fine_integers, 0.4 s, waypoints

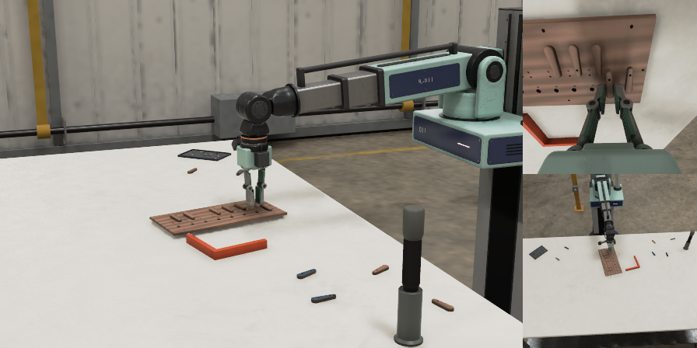R 685 53 46, 0 0 -100, -98 -19 0, 14. Base. Camera 1272 1816 601, -31 -91 -26, -95 33 -1
68489,5347,4636,24226,-19951,-8,1358,0,0,0

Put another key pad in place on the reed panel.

68582,5454,3936,24250,-19979,-8,0,1,-16,0
